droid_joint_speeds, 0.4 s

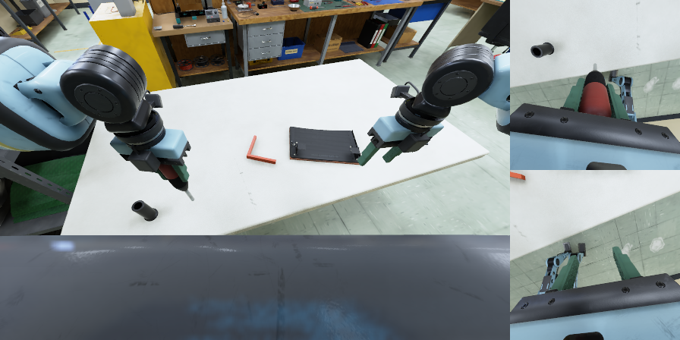R joints 141 62 -122 119 101 -79 -136, 416 -310 1022, 0 0 -100, 14 -99 0, 60. L joints 110 48 -81 130 97 -97 76, 357 183 1040, -1 0 -100, -11 -99 0, 36. Torso joints 462. Base. Head 0 56. Camera 149 0 1367, 56 0 -83, 0 -100 0

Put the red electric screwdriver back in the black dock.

[0.00, 0.00, 0.00, 0.00, 0.00, 0.00, 0.00, 0.45, 0.00, 0.00, 0.00, 0.00, 0.00, 0.00, 0.00, 1.00, 0.000, -0.085, 0.112, 0.001, 0.00, 0.00]
